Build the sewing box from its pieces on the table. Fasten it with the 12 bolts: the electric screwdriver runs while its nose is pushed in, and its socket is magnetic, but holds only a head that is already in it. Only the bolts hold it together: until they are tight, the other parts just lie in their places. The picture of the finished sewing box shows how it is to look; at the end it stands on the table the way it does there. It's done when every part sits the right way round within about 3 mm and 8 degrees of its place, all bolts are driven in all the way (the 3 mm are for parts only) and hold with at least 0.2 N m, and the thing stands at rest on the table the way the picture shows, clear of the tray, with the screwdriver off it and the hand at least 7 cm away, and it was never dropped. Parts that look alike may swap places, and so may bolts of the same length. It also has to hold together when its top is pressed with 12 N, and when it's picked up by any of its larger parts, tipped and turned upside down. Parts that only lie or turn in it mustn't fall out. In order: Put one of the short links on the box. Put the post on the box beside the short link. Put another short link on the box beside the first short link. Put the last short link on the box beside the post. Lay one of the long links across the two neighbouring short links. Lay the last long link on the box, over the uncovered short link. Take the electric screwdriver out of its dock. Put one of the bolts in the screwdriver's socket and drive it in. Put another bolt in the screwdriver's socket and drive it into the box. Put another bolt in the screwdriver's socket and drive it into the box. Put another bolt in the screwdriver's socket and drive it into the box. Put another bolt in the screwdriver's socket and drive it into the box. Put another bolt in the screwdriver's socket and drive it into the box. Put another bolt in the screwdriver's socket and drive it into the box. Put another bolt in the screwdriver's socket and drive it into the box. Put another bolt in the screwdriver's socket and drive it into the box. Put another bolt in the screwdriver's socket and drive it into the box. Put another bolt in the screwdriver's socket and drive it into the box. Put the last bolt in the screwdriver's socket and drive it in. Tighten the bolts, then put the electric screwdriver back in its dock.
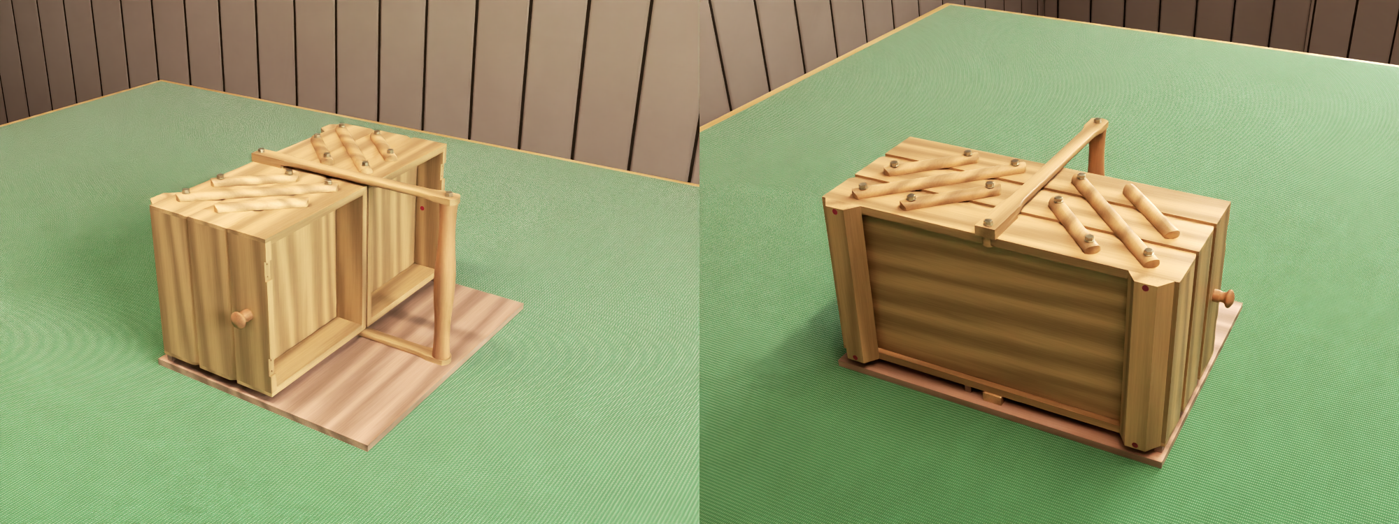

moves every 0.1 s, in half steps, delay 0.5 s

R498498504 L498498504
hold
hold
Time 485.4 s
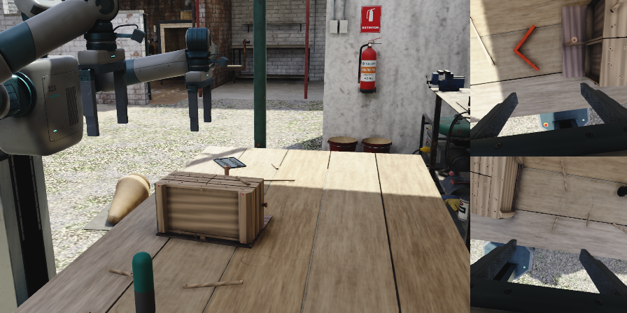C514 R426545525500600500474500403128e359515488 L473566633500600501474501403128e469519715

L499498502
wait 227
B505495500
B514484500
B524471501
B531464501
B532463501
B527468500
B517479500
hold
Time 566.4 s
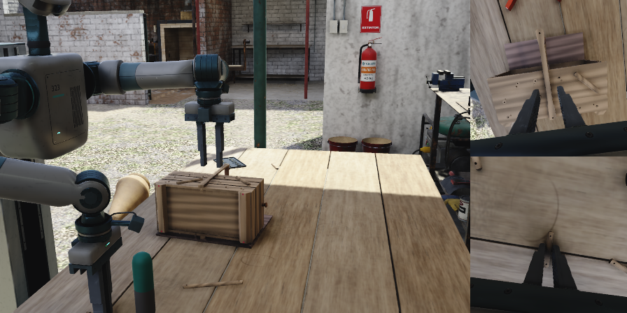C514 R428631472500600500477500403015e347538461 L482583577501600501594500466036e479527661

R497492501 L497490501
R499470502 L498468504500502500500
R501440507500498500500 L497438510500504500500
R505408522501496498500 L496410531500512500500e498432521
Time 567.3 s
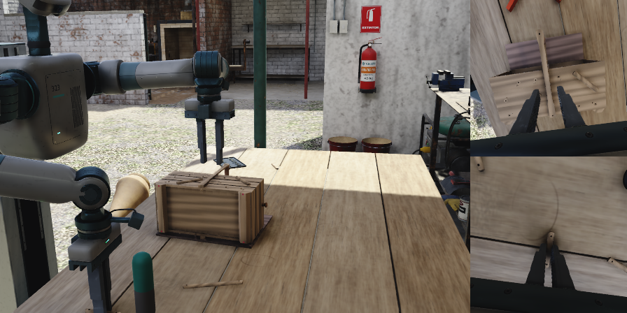C514 R428624473500600500477500403011e346537461 L482576578501600501593500463036e479522662

R535452626499478502500 L487502645501558503500
R536454627499478502500e598486514 L486504644501560503500
R534456628500478500500 L486504644502558501500
R533458629500480500500 L486506644502558501500
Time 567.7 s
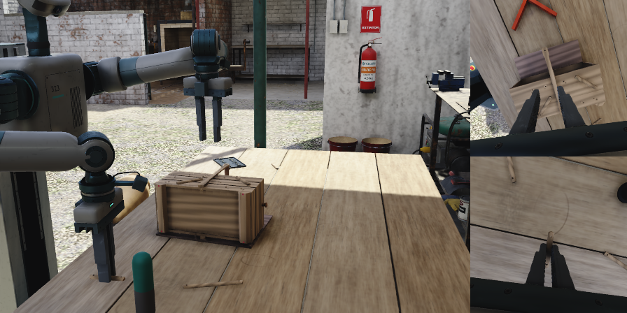C514 R432609486501600500484500401011e350534461 L481565594501600501582499443036e480511678

R533460629500480500500e610482529 L487506645502558501500
R536458628500478500500 L488504643502560501500
R536456628502478501500 L488504643502560501500
R536456628502478501500e618476550 L488504643502560501500
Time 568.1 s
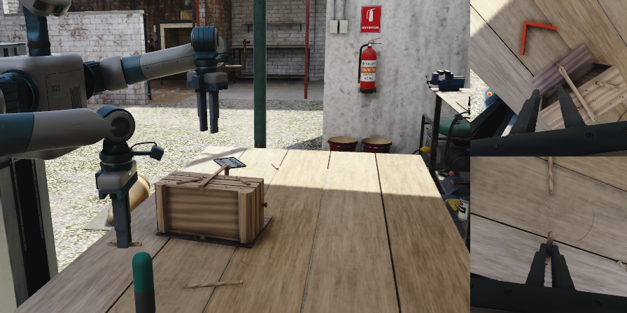C514 R438601505500600499497500400011e364532463 L479566617501600500559500420036e479512701

R536456628502478501500 L486504642502558501500
R536456628500478500500 L486506642502558501500e431530624
R536454628500478500500 L487504641501556503500
R534456628500478500500 L489504633502554501500
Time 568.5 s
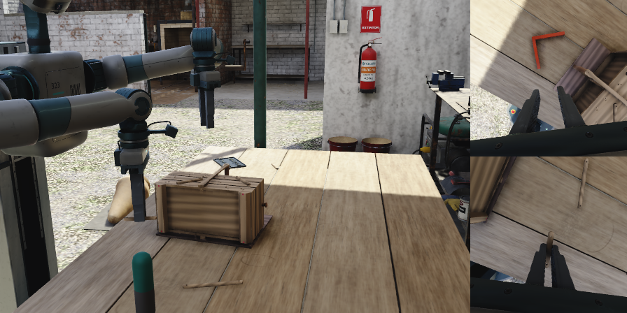C514 R444595526500600499508499400011e382529468 L477567640501600500530500405036e473516723

R534456628500480500500e609468586 L490504613502546501500
R536458627500480500500 L492502585502536501500
R536460627500478500500 L493500550
R535472621502478501500
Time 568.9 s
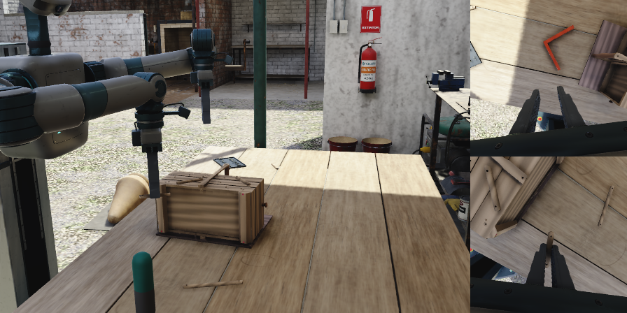C514 R450588547500600499521499402011e401525477 L476568663501600500498500400036e462521744

R530504612502480501500 L497498505
R524534592503484499500e564516575
R515556561
R505556531501494498500
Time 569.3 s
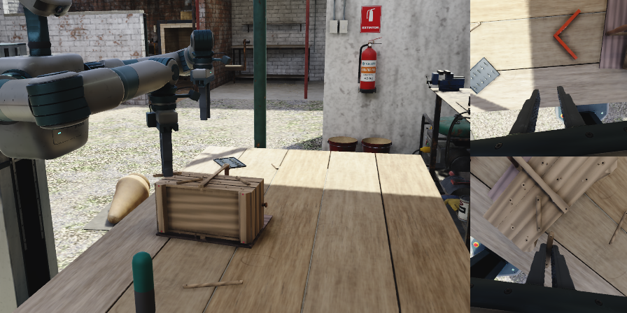C514 R455582565500600499530499405011e418519492 L475568678500600500477500403036e452524757

R499538511
hold
R498506499
R498500499
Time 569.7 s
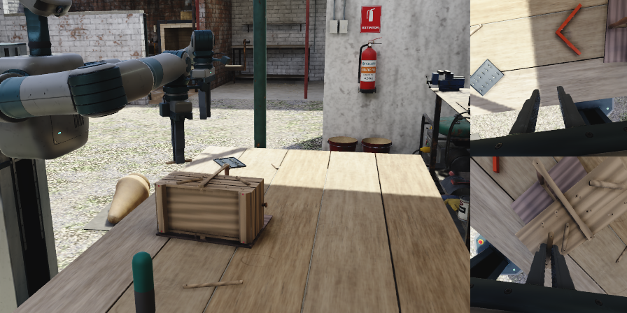C514 R460584584499600499541499409011e430520505 L475569680500600501475501403036e452524757

hold
hold
hold
hold
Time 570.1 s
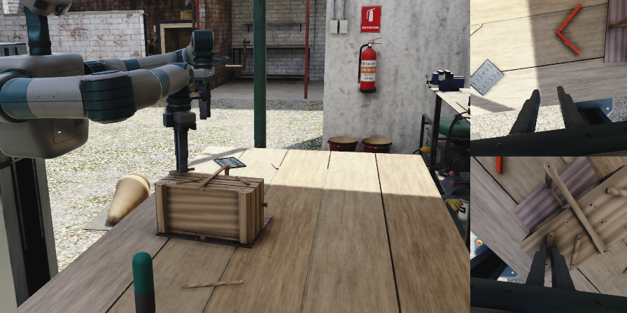C514 R461589585500600499542499409011e431523506 L475569679500600501475501403036e452524757

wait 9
R498504499
R496516498503500499500
R496520498
R496516498
hold
hold
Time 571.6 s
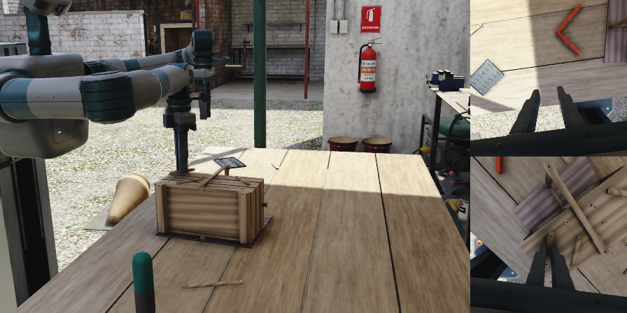C514 R461590585500600499542499409011e431523506 L475569679500600501475501403036e452524757

hold
hold
hold
hold
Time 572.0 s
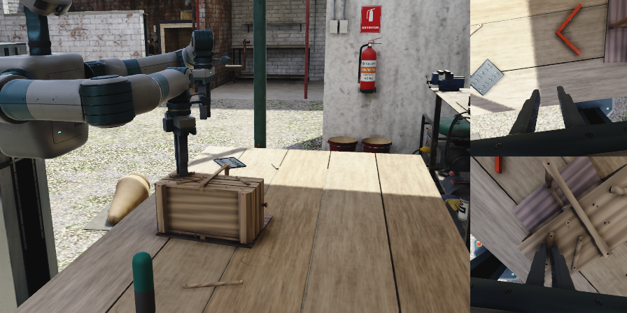C514 R461592585500600500542500409011e430525505 L475569679500600501475501403036e452524757

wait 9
R496498498500500500506
hold
hold
hold
R498498499
R498492499
R498486499
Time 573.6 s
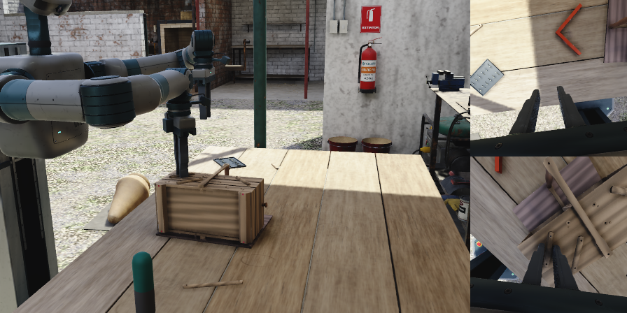C514 R461592585500600500542500409017e430526505 L475569679500600501475501403036e452524757

R498474499
R497464501500500500519
R497454501
R497454501
R498466499
hold
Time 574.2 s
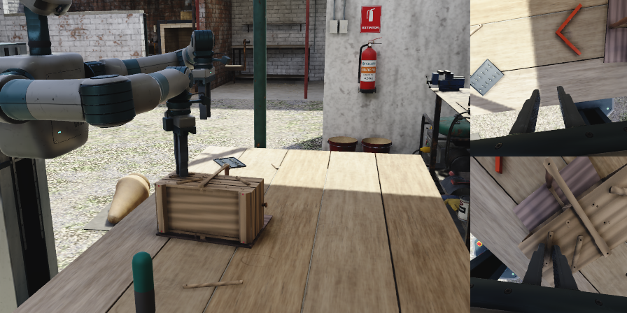C514 R461591585500600500542500409017e430525505 L475569679500600501475501403036e452524757

hold
hold
hold
hold
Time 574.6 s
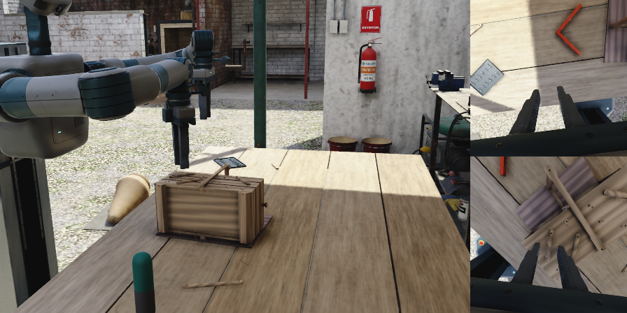C514 R461584585500600500542500409036e430521506 L475569680500600501475501403036e452524757

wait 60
L509506509500490500500
L525516521500476500500
L550530540500456500500
L567542555500438500500
L579552565501428498500
L586558571501422498500
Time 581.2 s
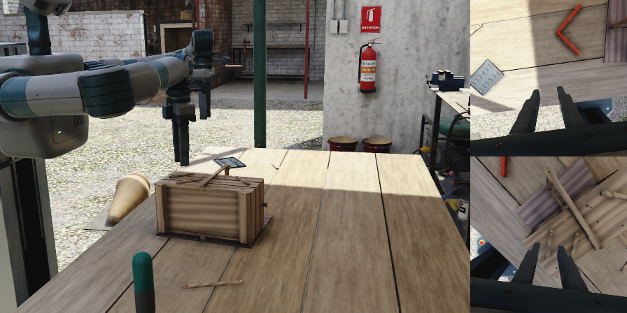C514 R461583585500600500542500409036e430520506 L475569680500600501476501403036e452524757

L590558570501420498500
L592558571501418498500e491518509
L592558571501418498500
L591558573501418498500
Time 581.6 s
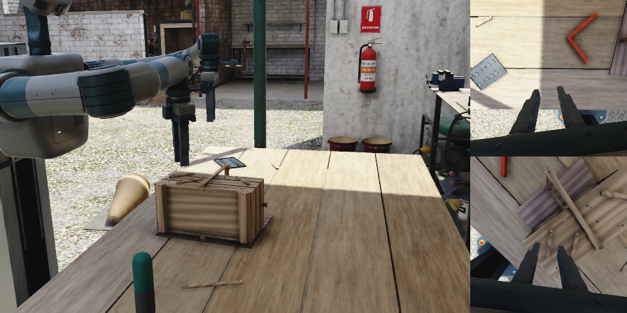C514 R461583585500600500542500409036e430520506 L483574686499600500499500400036e449527761

L591560573502418496500
L591558573502418496500
L592558571502418496500
L592556571501418498500
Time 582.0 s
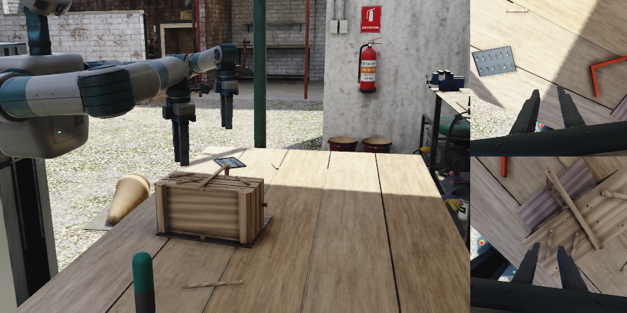C514 R461583585500600500542500409036e430520506 L497583697498600500542501409036e446531763

L592558571501418498500
L594558572501418498500
L592560571502420496500
L588564570502422496500
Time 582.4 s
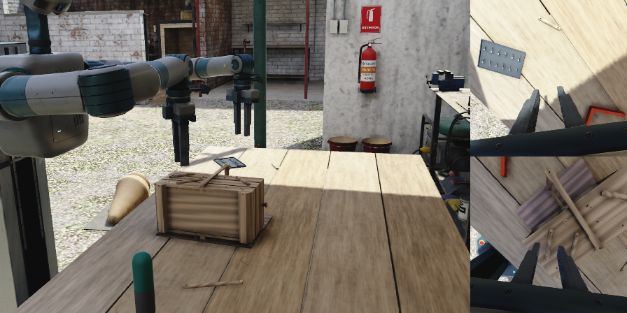C514 R461583585500600500542500409036e430520506 L514595711499600500582501442036e447534762

L576574559502432496500e542526449
L561588548502444496500
L541588531504464497500
L523580518504480497500
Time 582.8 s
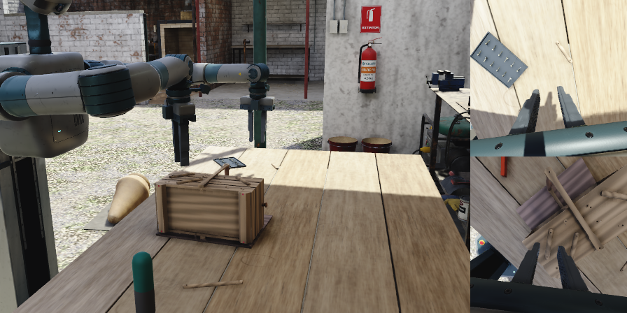C514 R461583585500600500542500409036e430520506 L527603721498600500598502479036e452538757

L511554505
L503528499501496498500
hold
hold
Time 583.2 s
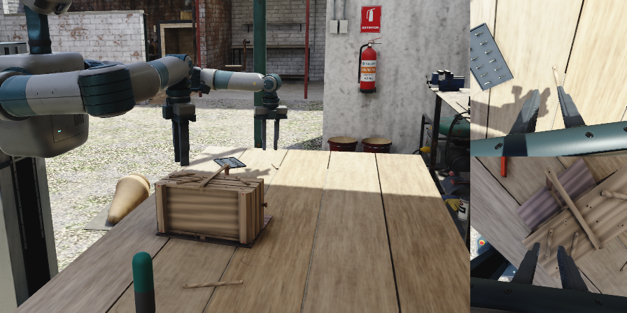C514 R461583585500600500542500409036e430520506 L539616731498600499599502516036e458542750

hold
hold
hold
hold
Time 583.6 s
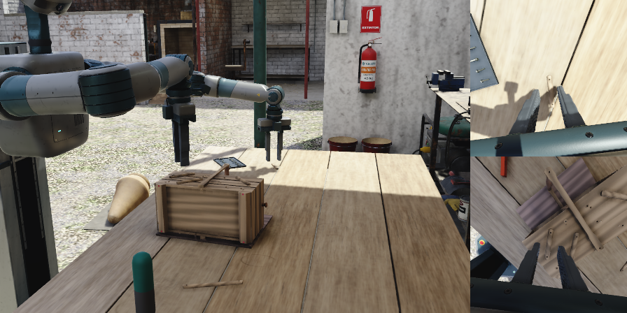C514 R461583585500600500542500409036e430520506 L541625732499600500598501522036e459545748

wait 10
L498496499500500500497
L499504497500504500496
L503514493499508497497
L505524494499510497500
L504530495501508498497
L502524496
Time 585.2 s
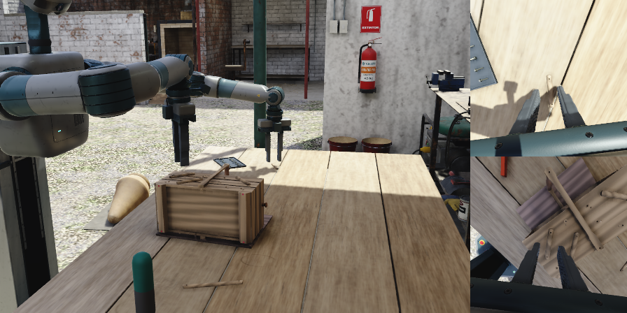C514 R461583585500600500542500409036e430520506 L542625732499600500598501522032e459545748

L499514497500502500497
hold
L496500498500500500497
hold
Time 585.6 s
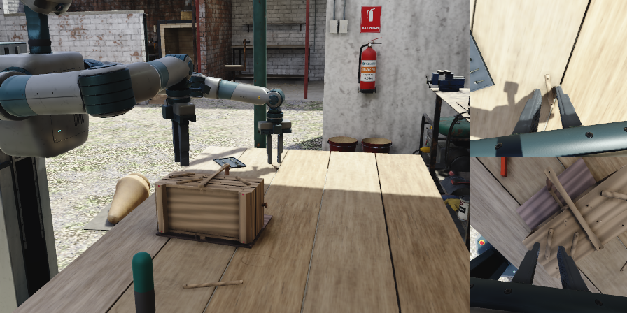C514 R461583585500600500542500409036e430520506 L543629731500600500599500517027e460547747

hold
hold
hold
L498496499
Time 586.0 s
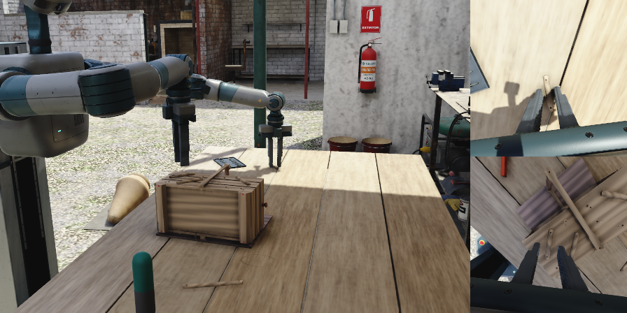C514 R461583585500600500542500409036e430520506 L543631731499600500599501517021e460548746

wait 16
L496498498
L498500499500500500497
L498500499500500500508
L498500499500500500497
hold
L496500498500500500497
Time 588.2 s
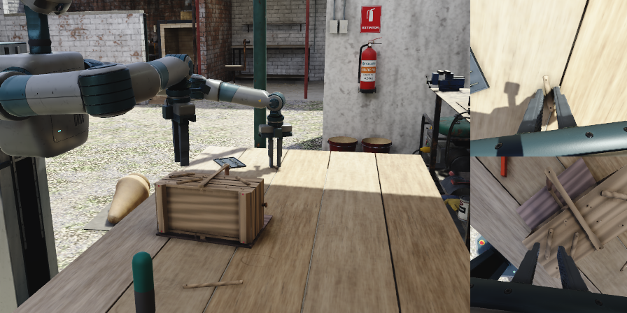C514 R461583585500600500542500409036e430520506 L543631731499600500599501517021e460548746

hold
L496500498500500500497
hold
R498494499 L496494498
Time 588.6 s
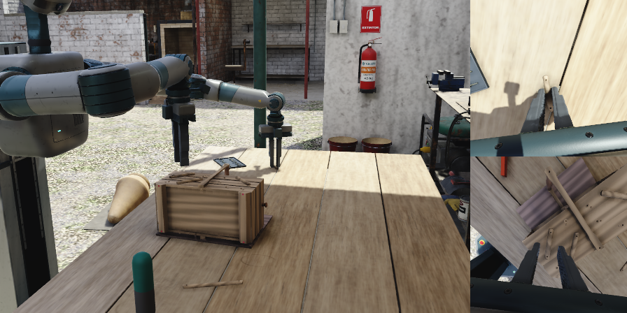C514 R461583585500600500542500409036e430520506 L543631731499600500599501517012e460548745

R497472496 L496474498
R495446493500502500500 L495446496
R487418476500506500500 L492412480
R479404456500510500500 L485394462500498500500
R468414424500516500500 L475396432500496500500
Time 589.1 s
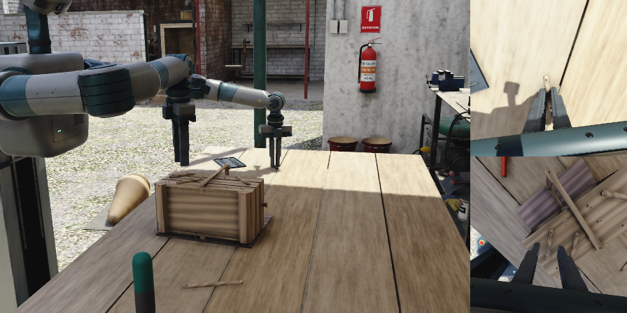C514 R461583585500600500542500409036e430520506 L543631731500600500599500517011e460548746

R460438398500520500500e427470422 L469412407500496500500
R454468380500524500500 L461436388500496500500
R451488372500526500500 L457454377500494500500
R448498368500528500500 L455464374
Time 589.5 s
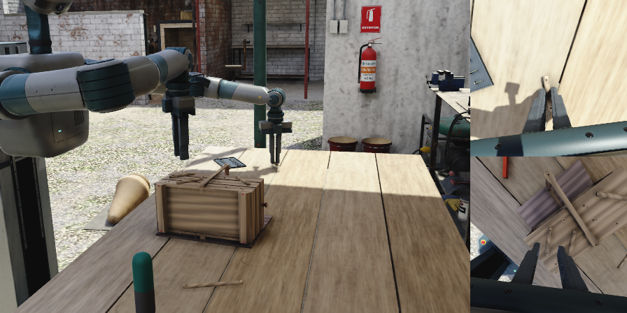C514 R460575584500600500540500409036e428514504 L542623730499600500599501517011e459544748

R450500369500528500500 L454468371499494502500
R450502369499528502500e388516419 L455470369499494502500
R449502371497528501500 L455470367499494502500
R449502371497528501500 L457468368500494500500
